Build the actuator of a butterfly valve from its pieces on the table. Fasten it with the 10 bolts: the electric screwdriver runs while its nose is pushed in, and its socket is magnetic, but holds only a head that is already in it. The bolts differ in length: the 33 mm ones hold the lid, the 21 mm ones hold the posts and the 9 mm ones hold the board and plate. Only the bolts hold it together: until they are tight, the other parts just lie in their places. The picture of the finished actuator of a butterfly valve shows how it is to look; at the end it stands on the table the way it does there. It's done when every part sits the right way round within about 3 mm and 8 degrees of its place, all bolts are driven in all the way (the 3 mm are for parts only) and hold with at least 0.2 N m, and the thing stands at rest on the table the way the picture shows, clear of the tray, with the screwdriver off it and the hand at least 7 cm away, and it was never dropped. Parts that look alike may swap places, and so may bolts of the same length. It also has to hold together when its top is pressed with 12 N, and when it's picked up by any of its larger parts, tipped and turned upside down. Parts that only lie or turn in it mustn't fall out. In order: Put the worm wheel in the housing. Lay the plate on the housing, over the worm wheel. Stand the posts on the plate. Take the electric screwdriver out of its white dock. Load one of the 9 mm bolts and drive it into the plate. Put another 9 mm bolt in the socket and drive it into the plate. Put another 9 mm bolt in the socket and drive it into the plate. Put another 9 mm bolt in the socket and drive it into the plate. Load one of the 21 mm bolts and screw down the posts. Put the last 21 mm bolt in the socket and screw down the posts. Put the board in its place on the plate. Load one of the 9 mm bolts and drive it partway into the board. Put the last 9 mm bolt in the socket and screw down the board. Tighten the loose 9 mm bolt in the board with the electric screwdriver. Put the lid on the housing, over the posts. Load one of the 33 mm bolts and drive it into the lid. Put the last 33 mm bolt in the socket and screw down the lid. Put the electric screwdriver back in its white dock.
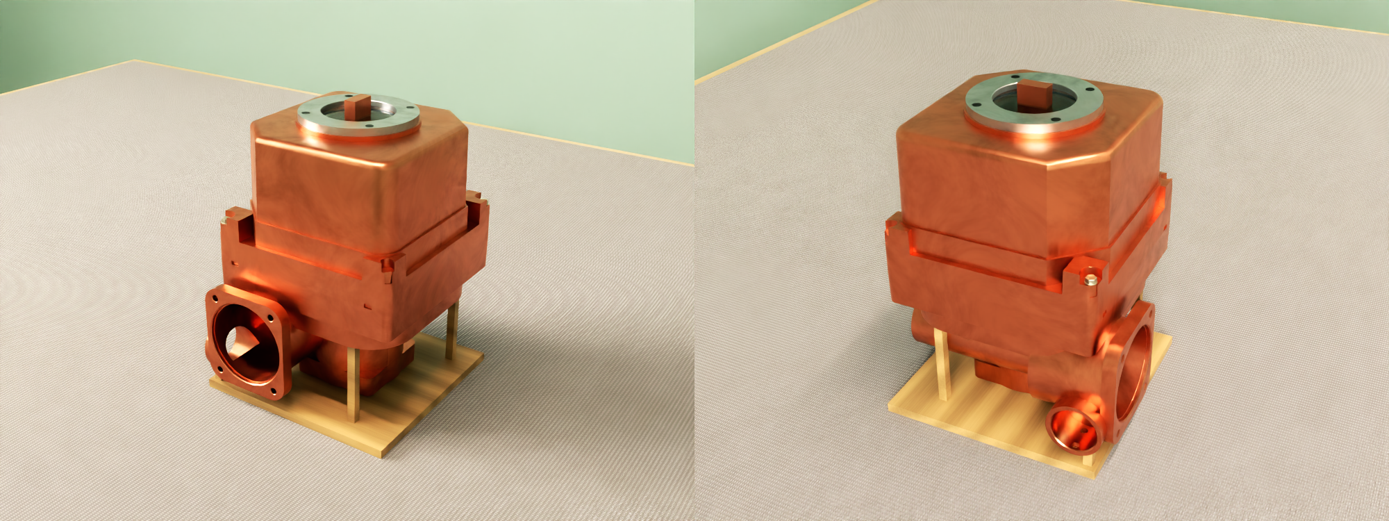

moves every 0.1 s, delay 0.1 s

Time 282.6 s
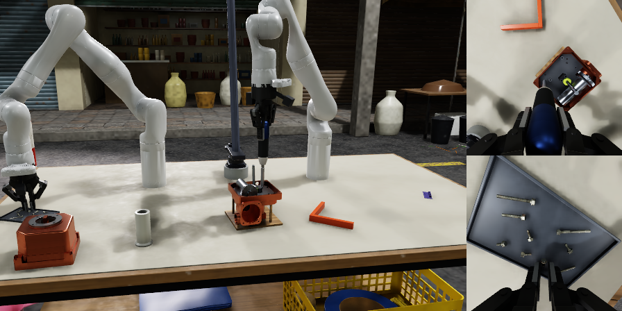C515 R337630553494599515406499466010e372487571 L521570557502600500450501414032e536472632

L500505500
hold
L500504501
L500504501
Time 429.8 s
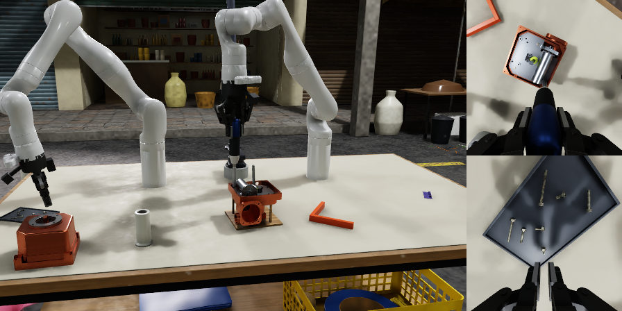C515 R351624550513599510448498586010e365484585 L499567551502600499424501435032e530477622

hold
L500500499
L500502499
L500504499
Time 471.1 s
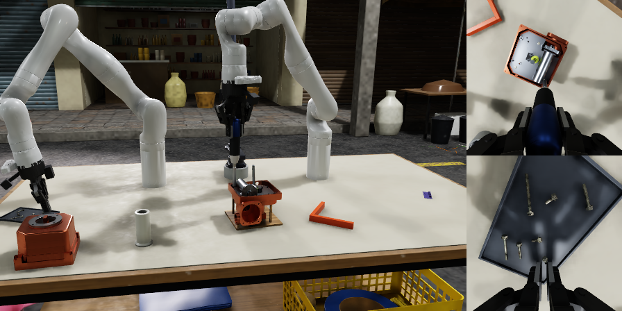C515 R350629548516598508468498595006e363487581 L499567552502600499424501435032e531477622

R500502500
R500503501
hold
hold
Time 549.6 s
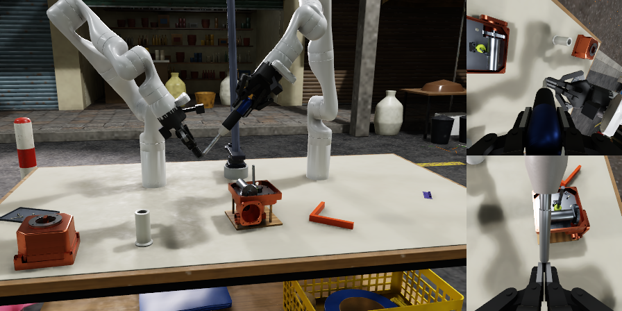C515 R473583548557582507515498401002e372481580 L504550552439578489436443448032e567461632

R501498500 L499499499505493502500
hold
hold
R501500501
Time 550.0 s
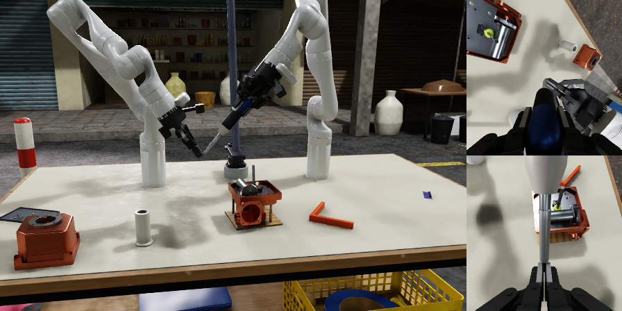C515 R473582548557582507515498401001e372481581 L504550551438578489443446438032e567461632

L499500500
hold
hold
hold
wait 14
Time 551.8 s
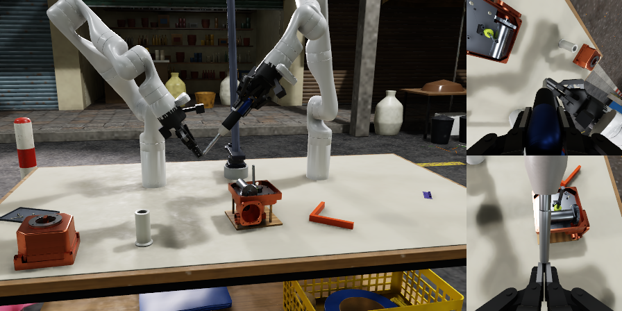C515 R473582548557582507515498401001e372481581 L504550552438578489443446438032e567461632

hold
hold
hold
hold
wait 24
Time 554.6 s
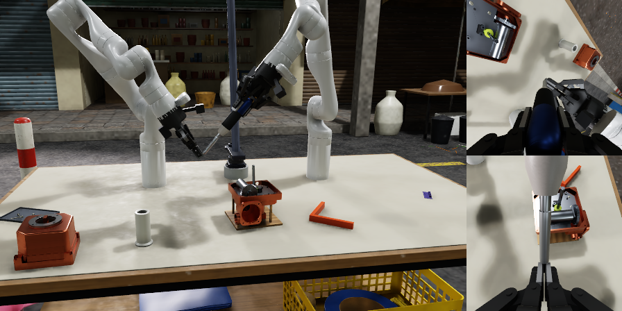C515 R473582548557582507515498401001e372481581 L504550552438578489443446438032e566461632

hold
hold
hold
hold
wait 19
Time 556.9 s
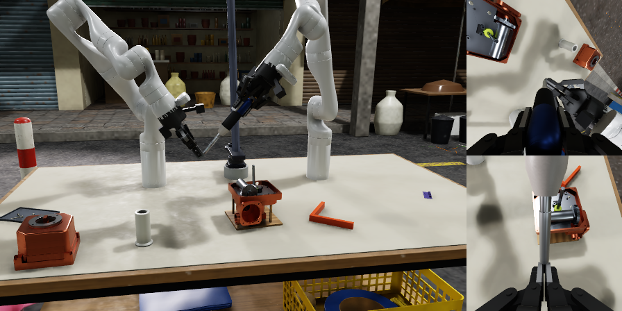C515 R473582548557582507515498401001e371481581 L504550552438578489443446438032e566461632

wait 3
R500501500500500500514
R500501500500500500506
hold
hold
R499499500
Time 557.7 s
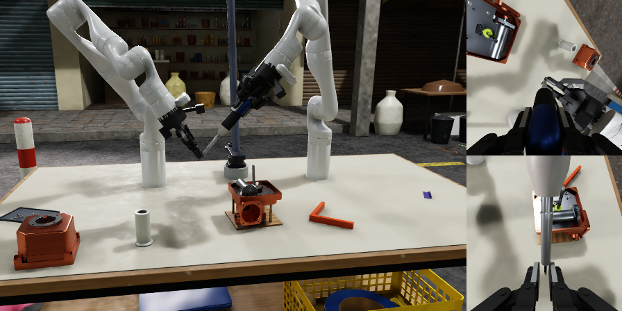C515 R474583548557582507515498401012e372481581 L503550551438578489443446438032e567461632

R496495499
R491490498
R483484496501501500500
R475481496502502501500
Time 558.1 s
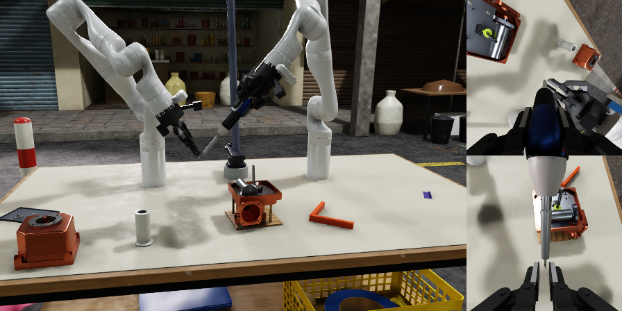C515 R470579548557582507515498401012e369481585 L503550551438578489443446438032e567461632

R471490496505508503500 L502498500501500498500
R470504497509515505500 L503497499501500496500
R468513498512520506500 L505495498501500492500
R464515499513523507503 L508493498502500489500
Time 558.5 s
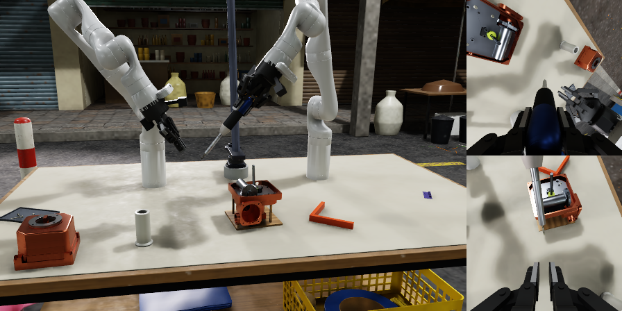C515 R457578546553584506495510401012e368478593 L505549551443582490440450437032e566461632

R463516499513524508500 L512490496503500484500
R463516499512525508500 L516488494503500480500e475507492
R462516499512525508494 L517486494504500476500
R461515499511525508500 L518484494504500475500e472512480
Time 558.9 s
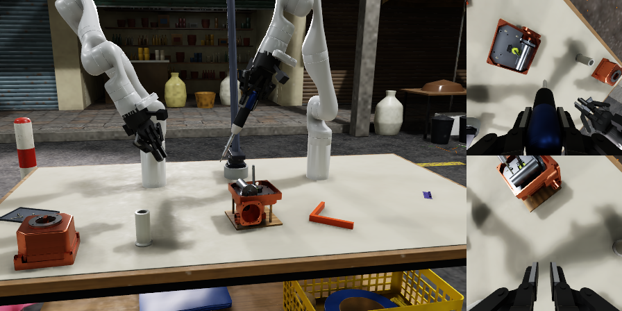C515 R442585545546589504459525412015e373474598 L511544549468595493429472435032e557464629

R462515498511525508500 L518485494504500476500
R464515498511525507500 L517489494504499478500
R465515497510526507500 L512506496503500484500
R464515498509526508500 L507523497502500491500
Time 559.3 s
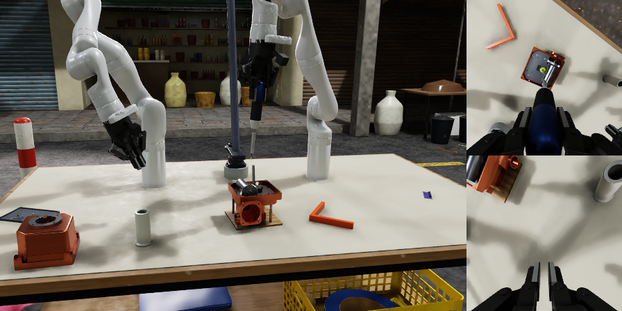C515 R428591544539592503431532435010e375472599 L516540547497600498425496434032e548468622

R463515498508526508500 L504533498501500496500
R463515498508526508500 L501532500
R464515499508526508500 L500525501
R464515500507526507500 L500516501
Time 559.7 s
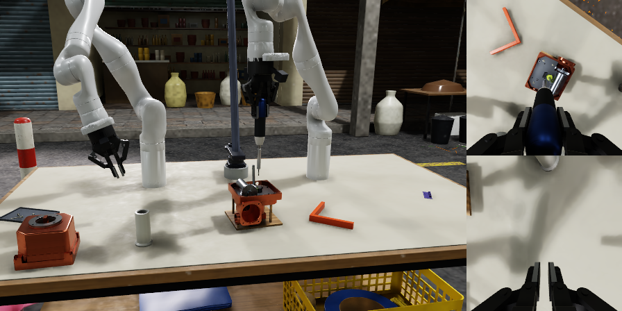C515 R410599542529596502407528476010e379471598 L518554546502600499425501434032e543471620

R462516499506527507500 L500506500
R462517498506527507500
R463516499506527507500e499503492 L500499500
R463515500505527507500
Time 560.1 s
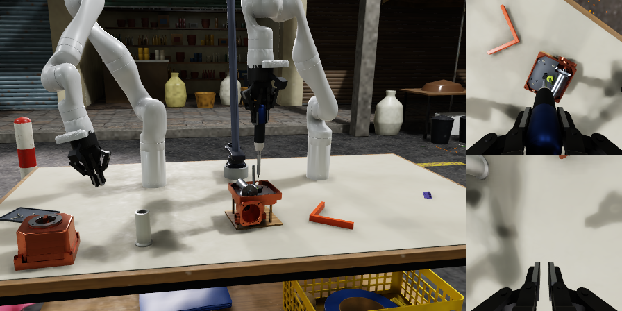C515 R393606541520598501403520517010e379472595 L518556546502600499425501434032e543471621

R463515500504527507500
R462516499504527507500
R462516499504527507500
R464516499503527507500
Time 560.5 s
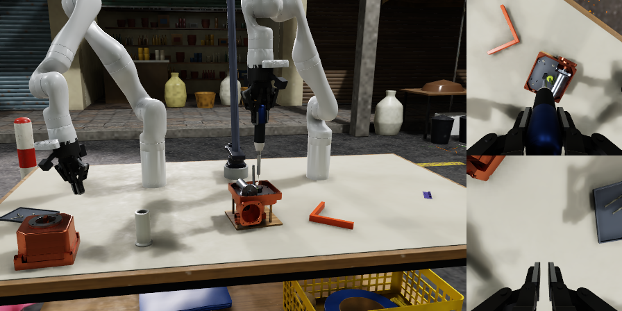C515 R377613541512599501417509555010e378474590 L518556546502600499425501434032e543471621

R465516499502528507500
R465515498502528507500
R465515498501527506500
R466514497500525506500
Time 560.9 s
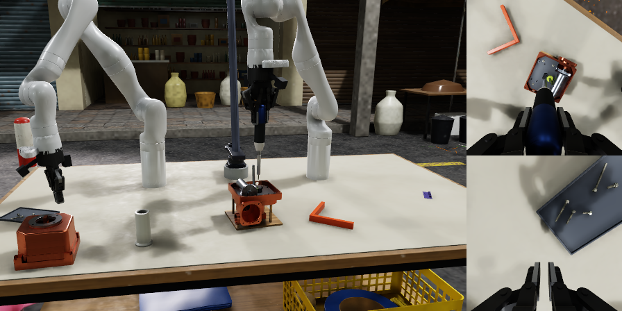C515 R363619540504600501442501581010e377476585 L518556546502600499425501434032e543471621

R471513498500522505500
R477510498500518504500
R483507500500512503500e496505494
R490504500500507502500
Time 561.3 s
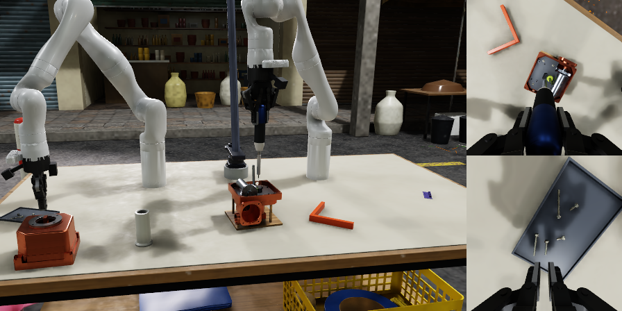C515 R350624540498600501470498595010e375480579 L518556546502600499425501434032e543471620

R494501499
R498501499500501501500
R500500500
hold
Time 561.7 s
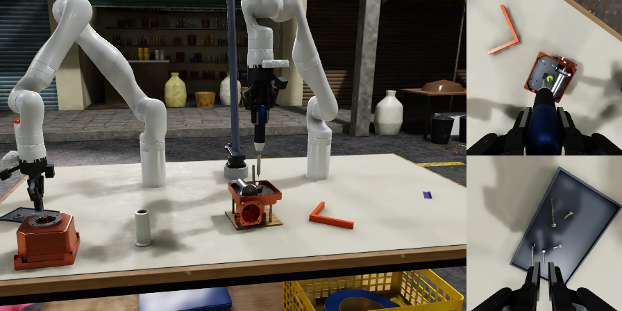C515 R348625540497600501473498596010e375480579 L518556546502600499425501434032e543471620

hold
hold
hold
hold
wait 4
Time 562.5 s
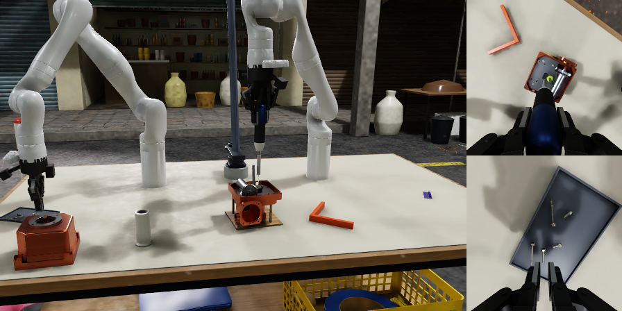C515 R348625540497600501473498596010e375480579 L518556546502600499425501434032e543471620

hold
hold
hold
hold
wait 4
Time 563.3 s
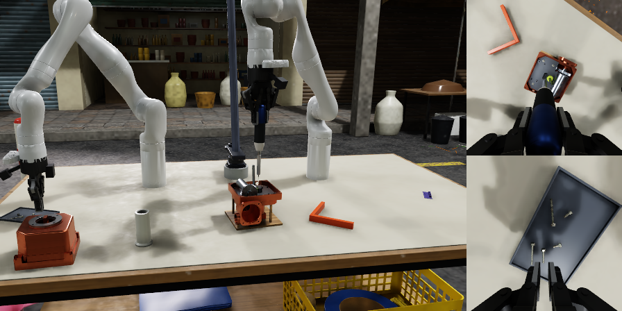C515 R348625540497600501473498596010e375480579 L518556546502600499425501434032e543471620

hold
hold
hold
hold
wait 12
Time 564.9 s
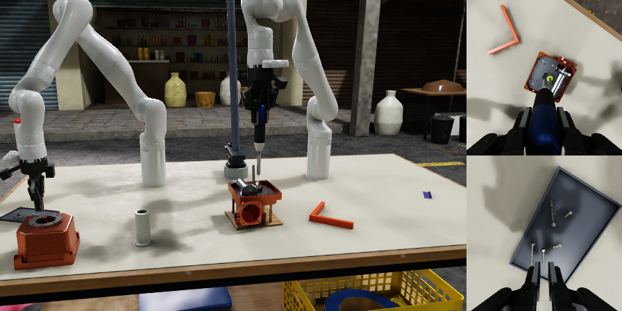C515 R348625540497600501473498596010e375480579 L518556546502600499425501434032e543471620

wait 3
L500500500
L500502501
L499504501
L498505501
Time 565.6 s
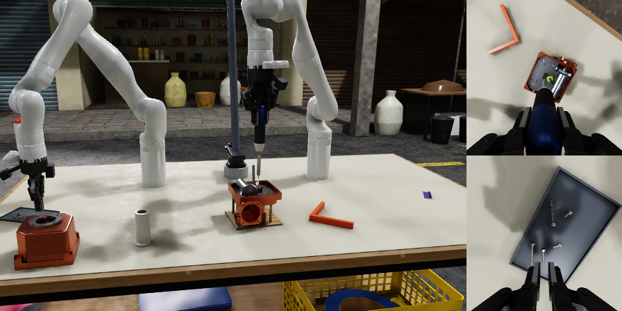C515 R348625540497600501473498596010e375480579 L518557547502600499425501434032e543471621

L499505501
L500505501
L500505501
L499505500
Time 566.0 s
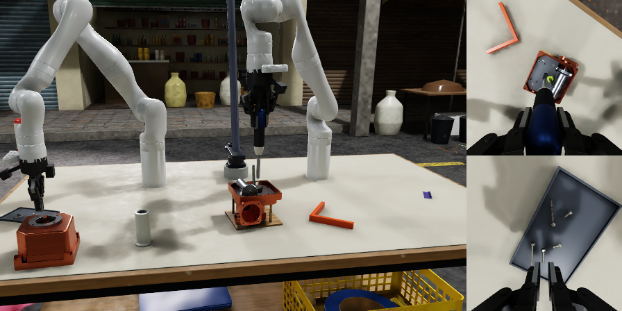C515 R348625540497600501473498596010e375480579 L517560547502600499425501434032e542471621

L499505500
L500504500
L501505501
L501505501
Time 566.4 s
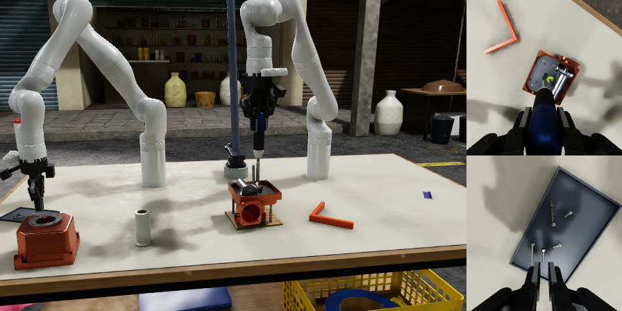C515 R348625540497600501473498596010e375480579 L517562547502600499425501434032e542471620

L500505501
L500504500
L500505500
L500499500
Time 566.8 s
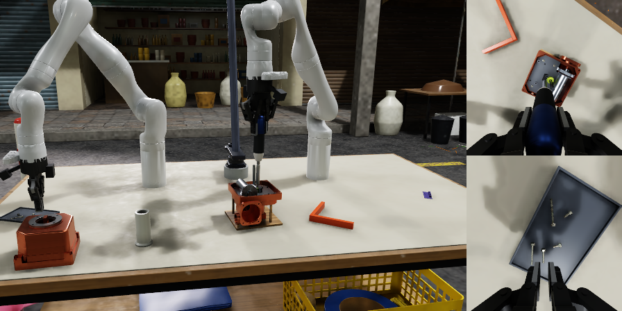C515 R348625540497600501473498596010e375480579 L517564547502600499425501434032e542472621

hold
hold
hold
hold
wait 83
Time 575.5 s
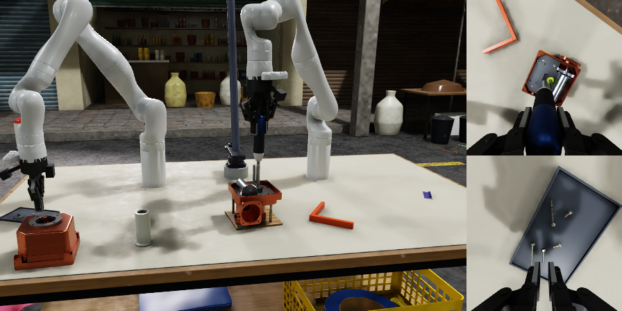C515 R348625540497600501473498596010e375480579 L517564547502600499425501434032e542472621

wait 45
R500501500
R500505499 L500501500
R500511499500501500500 L500503500
R500514499 L500505500
R500513500 L500506500
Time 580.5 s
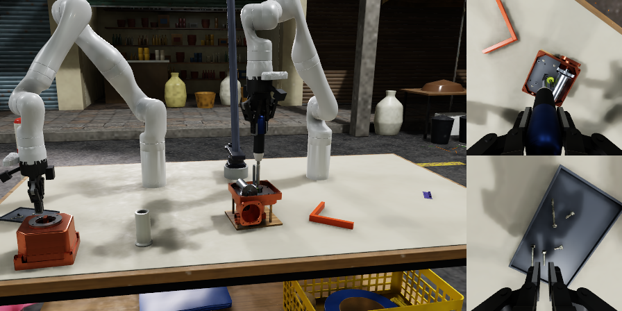C515 R348627540497600501474498596010e374481578 L517564547502600499425501434032e542472620

R499508499
L500505500
hold
hold
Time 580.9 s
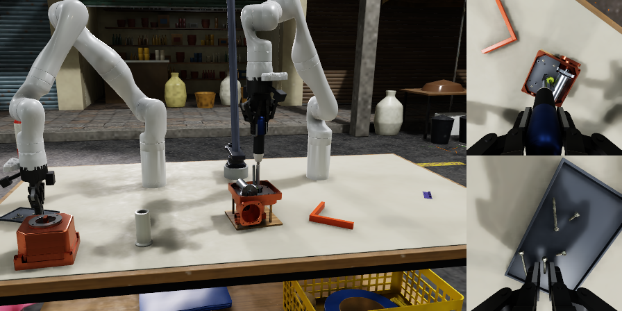C515 R348630540497600501474498597010e373483576 L517565547502600499425501434032e542472620

hold
hold
hold
L499505500
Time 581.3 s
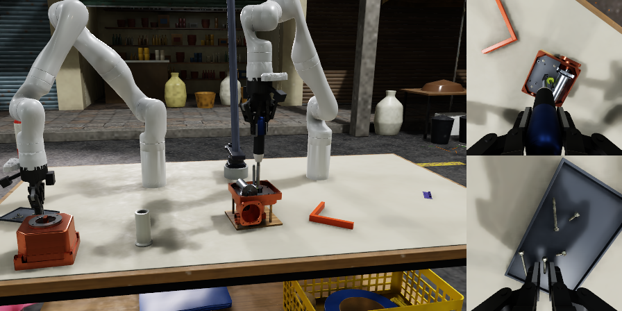C515 R348630540497600501474498597010e373483576 L517565547502600499425501434032e542472620

hold
L499505501
L500504501500500500500
hold
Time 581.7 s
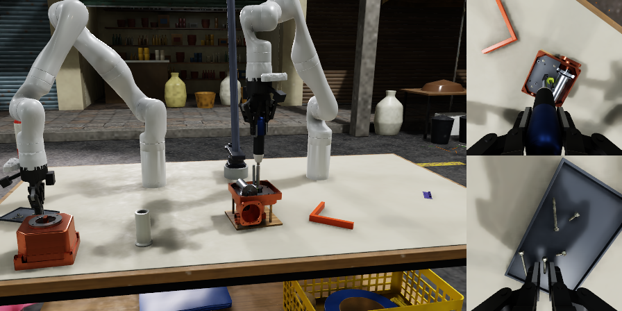C515 R348630540497600501474498597010e373483576 L517565547502600499425501434032e541472620

hold
L500505500
hold
L500505501
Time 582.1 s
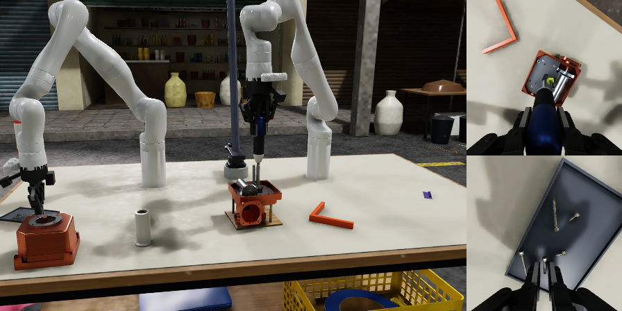C515 R348630540497600501474498597010e373483576 L517565547502600499425501434032e541472620

hold
hold
hold
hold
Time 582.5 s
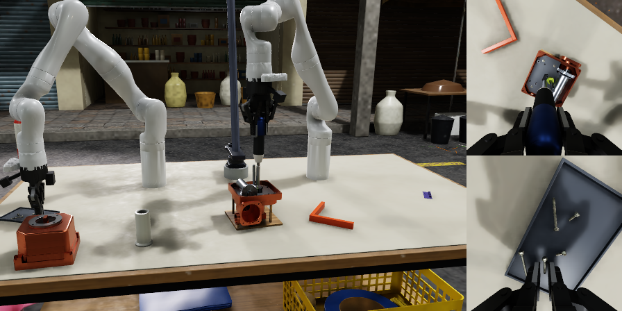C515 R348630540497600501474498597010e373483576 L517565547502600499425501434032e541472620

hold
hold
hold
hold
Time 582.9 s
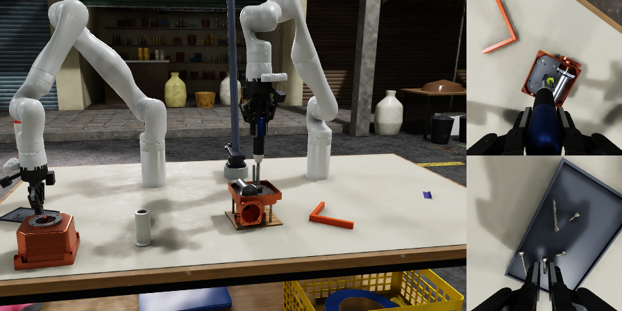C515 R348630540497600501474498597010e373483576 L517566547502600499425501434032e541472620

hold
L500505500
hold
hold
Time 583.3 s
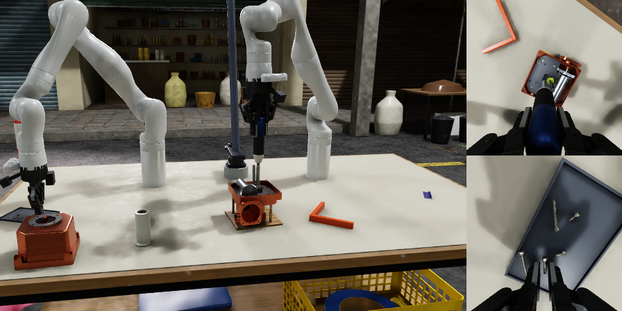C515 R348630540497600501474498597010e373483576 L517566547502600499425501434032e541472620

hold
hold
L500504501
hold
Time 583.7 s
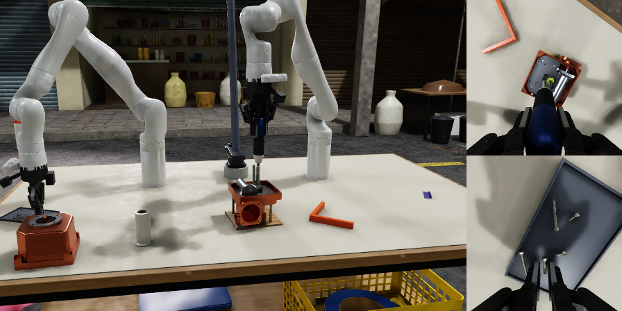C515 R348630540497600501474498597010e373483576 L517566547502600499425501434032e541472620

hold
hold
hold
hold
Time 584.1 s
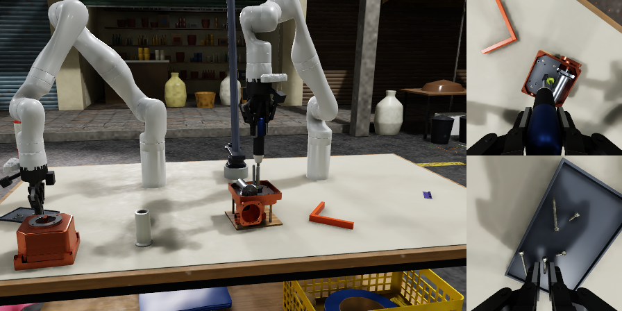C515 R348630540497600501474498597010e373483576 L517566547502600499425501434032e541472620

hold
hold
L500504500
hold
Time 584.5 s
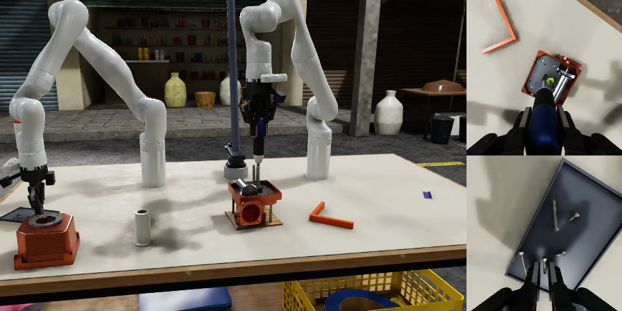C515 R348630540497600501474498597010e373483576 L517566547502600499425501434032e541472620

hold
L500504501
hold
L500504501
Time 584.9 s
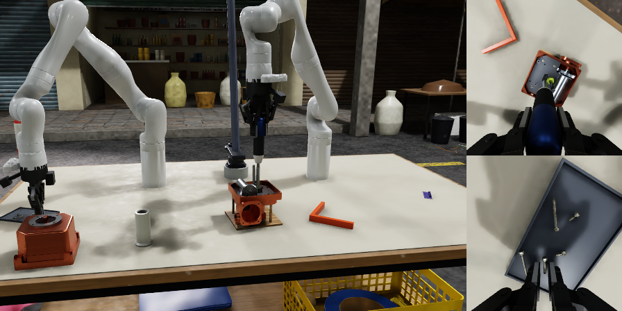C515 R348630540497600501474498597010e373483576 L517566547502600499425501434032e541472620

hold
L500504501
hold
hold
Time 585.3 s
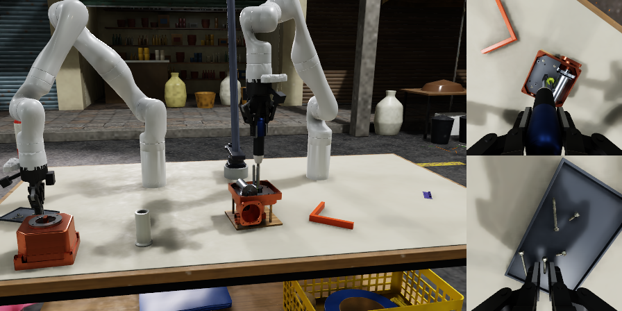C515 R348630540497600501474498597010e373483576 L517566547503600499425501434032e541472620

L500504501
hold
L500505501
hold
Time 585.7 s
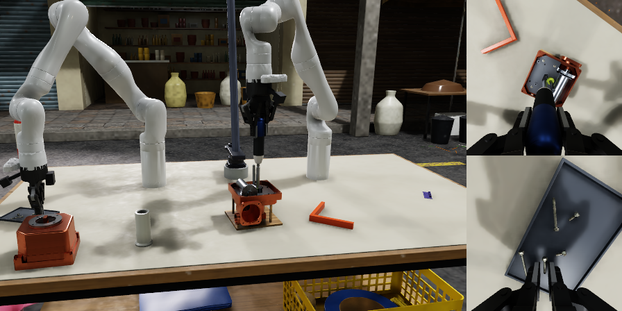C515 R348630540497600501474498597010e373483576 L517566547503600499425501434032e541472620

hold
hold
hold
hold
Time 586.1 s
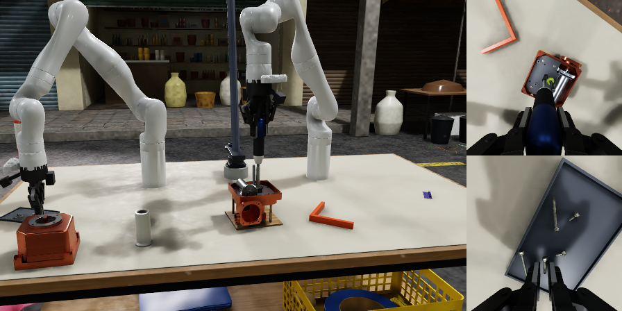C515 R348630540497600501474498597010e373483576 L517566547503600499425501434032e541472620

hold
hold
hold
L500504500
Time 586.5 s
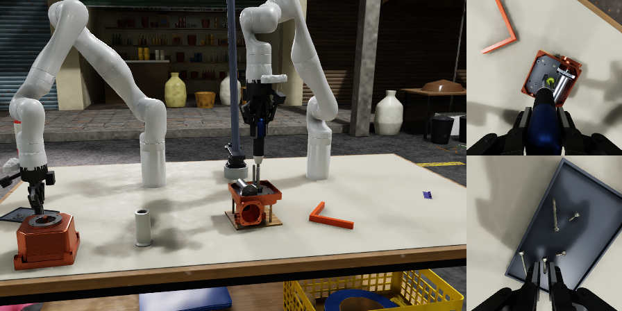C515 R348630540497600501474498597010e373483576 L517567547503600499425501434032e541472620

hold
L500504501
hold
L500504501
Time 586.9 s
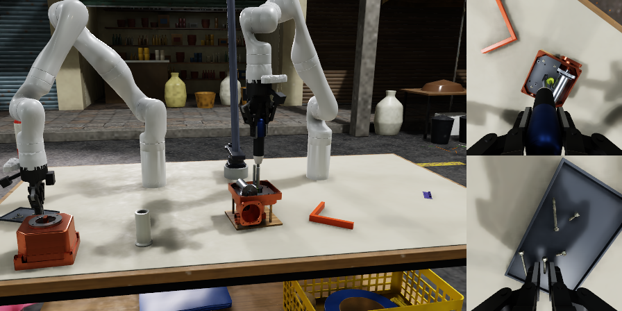C515 R348630540497600501474498597010e373483576 L517567547502600499425501434032e541472620

hold
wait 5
L501504500
L501505500
hold
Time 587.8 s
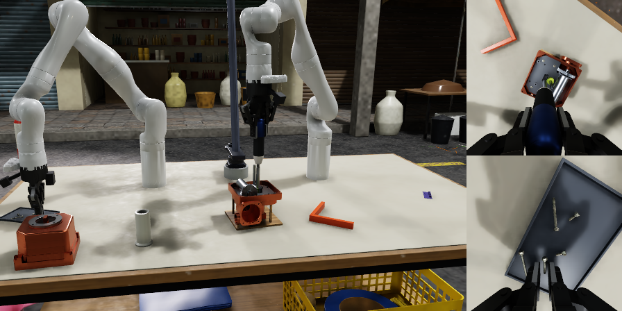C515 R348630540497600501474498597010e373483576 L517567547502600499425501434032e541472620

hold
hold
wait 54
R500501500500500500495
R500501500500500500495
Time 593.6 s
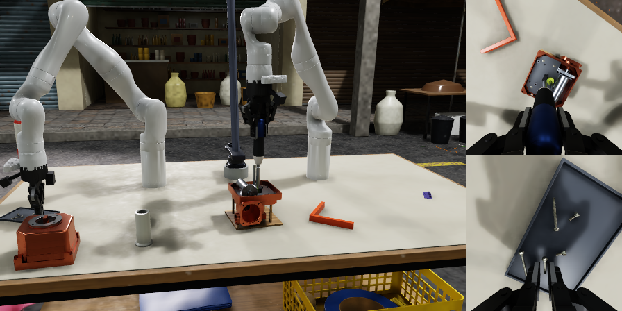C515 R348630540497600501474498597010e373483576 L517567547502600499425501434032e541472620

R500501500500500500491
hold
hold
hold
